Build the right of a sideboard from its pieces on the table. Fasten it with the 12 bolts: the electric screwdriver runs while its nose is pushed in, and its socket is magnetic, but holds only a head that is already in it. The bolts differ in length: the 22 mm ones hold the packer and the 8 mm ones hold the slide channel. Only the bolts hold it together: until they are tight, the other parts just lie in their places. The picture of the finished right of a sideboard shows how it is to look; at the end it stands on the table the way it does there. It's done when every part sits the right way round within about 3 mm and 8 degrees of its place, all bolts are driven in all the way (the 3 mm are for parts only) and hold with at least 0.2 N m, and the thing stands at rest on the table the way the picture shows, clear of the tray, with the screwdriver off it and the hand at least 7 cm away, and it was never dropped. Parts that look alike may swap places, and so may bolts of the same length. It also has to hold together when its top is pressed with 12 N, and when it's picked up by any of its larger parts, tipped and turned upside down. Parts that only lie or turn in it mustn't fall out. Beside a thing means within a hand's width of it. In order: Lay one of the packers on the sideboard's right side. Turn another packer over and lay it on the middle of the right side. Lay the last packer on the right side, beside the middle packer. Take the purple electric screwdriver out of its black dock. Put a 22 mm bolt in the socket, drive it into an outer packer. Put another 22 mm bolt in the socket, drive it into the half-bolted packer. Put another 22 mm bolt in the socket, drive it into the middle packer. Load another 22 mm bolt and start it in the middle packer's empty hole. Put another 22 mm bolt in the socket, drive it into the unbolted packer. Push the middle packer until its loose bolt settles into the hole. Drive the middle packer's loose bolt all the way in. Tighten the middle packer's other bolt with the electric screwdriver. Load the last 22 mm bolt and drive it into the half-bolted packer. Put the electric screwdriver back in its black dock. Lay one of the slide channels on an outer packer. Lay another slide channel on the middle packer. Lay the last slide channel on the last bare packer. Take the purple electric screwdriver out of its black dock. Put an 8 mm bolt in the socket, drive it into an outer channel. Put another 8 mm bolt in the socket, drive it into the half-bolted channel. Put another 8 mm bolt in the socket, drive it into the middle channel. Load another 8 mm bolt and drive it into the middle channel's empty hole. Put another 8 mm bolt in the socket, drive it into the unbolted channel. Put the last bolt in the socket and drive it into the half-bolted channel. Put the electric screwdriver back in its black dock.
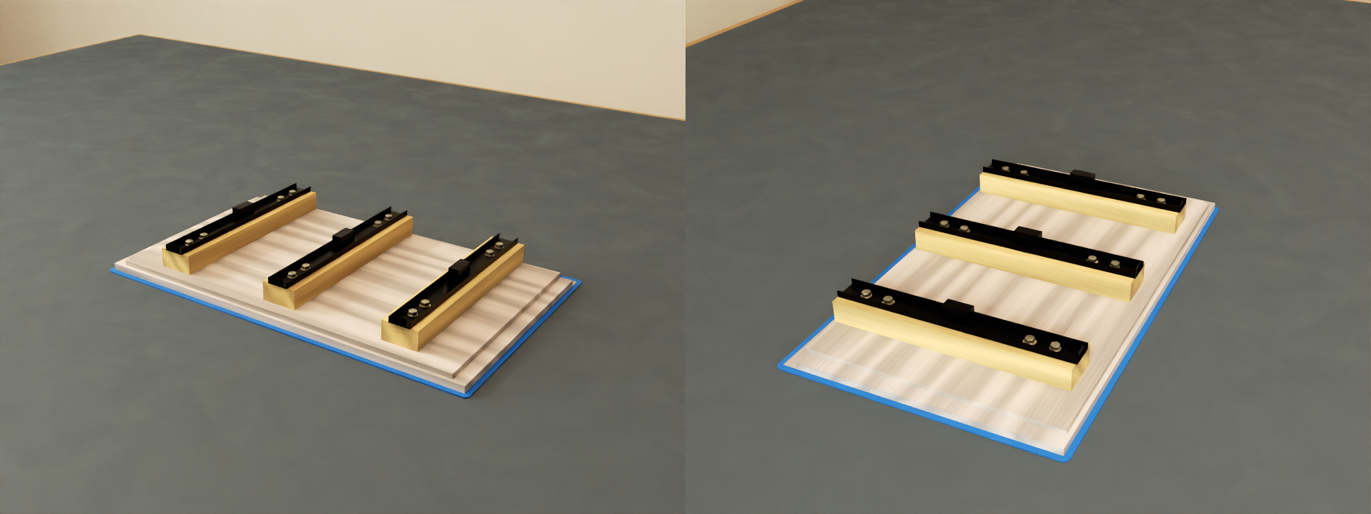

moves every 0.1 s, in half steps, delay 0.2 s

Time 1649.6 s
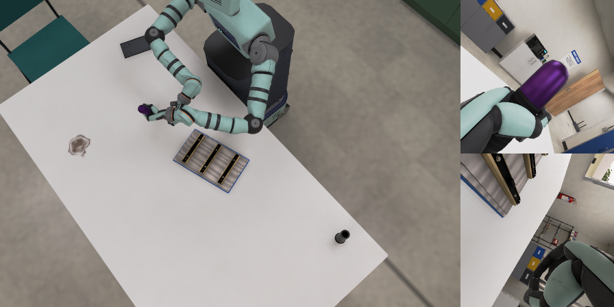C570 R403938452412545483519500402000t515530590i515548592m506537559e392900540 L383900451430489571571477567000t530448587i516471566m505474564e502922440

Rm500500502 L500494504
L499490503m500489482
L499486503
L498484501
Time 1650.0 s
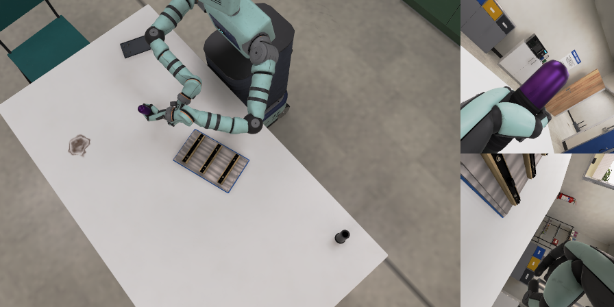C570 R403938452412545483519500402002t515528590i515550592m506536562e392900540 L383899451430489571571477566000t530448587i516471566m505474564e501921440

L498482501
L497482502
L497484502
hold
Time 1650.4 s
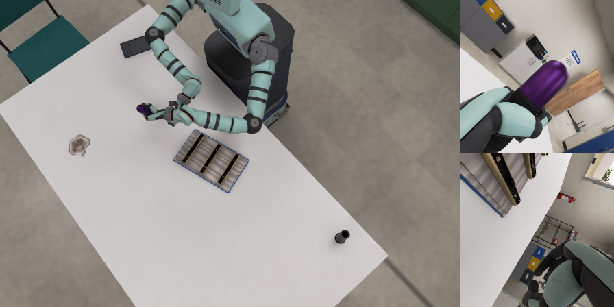C570 R403938452412545483519500402002t515528590i515550592m506536562e392900540 L382896451430489571571477566000t530448587i516471566m504474564e500920440

hold
hold
hold
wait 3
Lt499489493
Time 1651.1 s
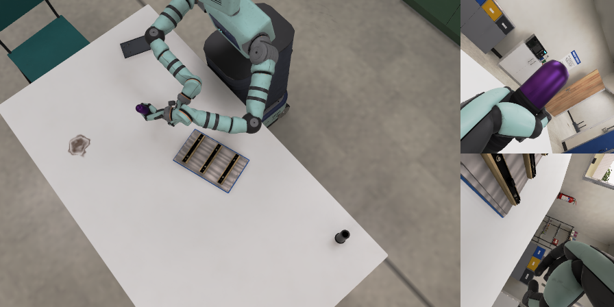C570 R403938452412545483519500402002t515528590i515550592m506536562e392900540 L382896450430489571571477567000t530448587i516471566m504474564e500919440

hold
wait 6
Lt498489493
hold
hold
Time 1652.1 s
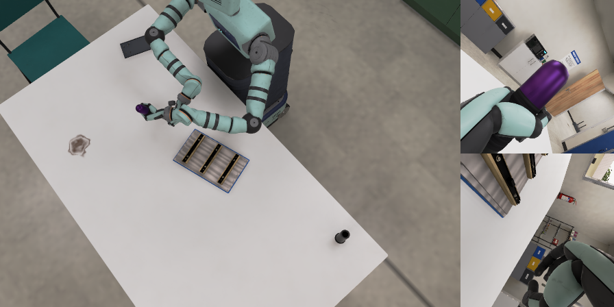C570 R403938452412545483519500402002t515528590i515550592m506536562e392900540 L382896450430489571571477566000t530448587i516471566m504474564e500919440

hold
hold
hold
hold
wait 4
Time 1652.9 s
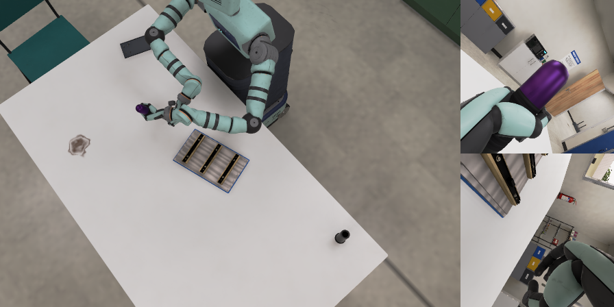C570 R403938452412545483519500402002t515528590i515550592m506536562e392900540 L382896450430489571571477566000t530448587i516471566m504474564e500919440

hold
hold
Lm501489483
hold
hold
Lt497489493
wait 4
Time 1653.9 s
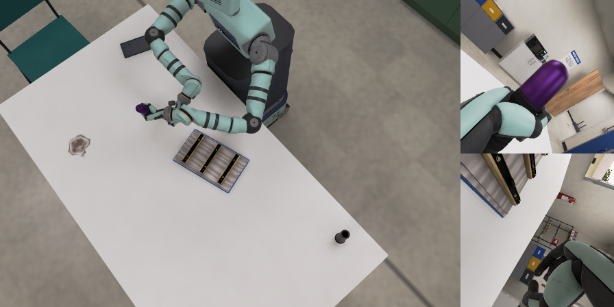C570 R403938452412545483519500402002t515528590i515550592m506536562e392900540 L382896450430489571571477566000t530448587i516471566m505474564e500919440

Lm500489482
hold
Lt498489493
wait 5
Lt499489493
hold
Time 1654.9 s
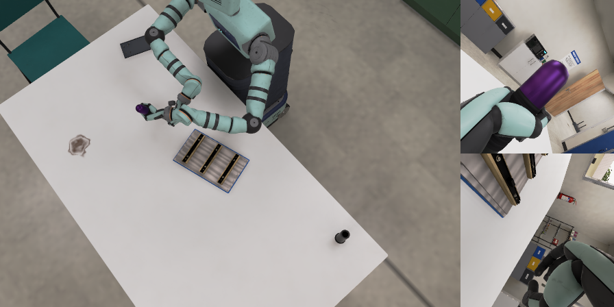C570 R403938452412545483519500402002t515528590i515550592m506536562e392900540 L382896450430489571571477566000t530448587i516471566m505474564e500919440

Lm500489483
hold
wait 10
R507494505 L500490504
R521490509 L498482501
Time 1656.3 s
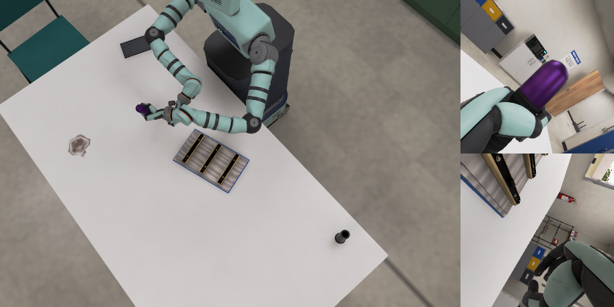C570 R403938452412545483519500402002t515528590i515550592m506536562e392900540 L382896450430489571571477566000t530448587i516471566m505474564e500919440

R528486516501500497500i500501500 L508486491497496502500t498489493
R526484526501502493500 L528504473491488505500
R504486544502504483500 L545522458487484510500
R466492563503508469500 L554536449485482513500
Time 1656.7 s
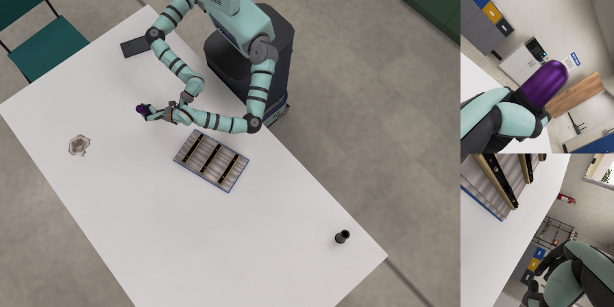C570 R407937455413547483519500402003t515528590i515551592m506536562e393900539 L383895448429490569570479569000t530448587i516471566m505474564e500919439

R440496577502510460500i500499500e425496575 L554542449484480512500
R432498582502510455500 L555544451484480512500i500492476m499489482
R433498584502512455500 L558544451485480513500
R436500582503512457500 L557544447485480513500
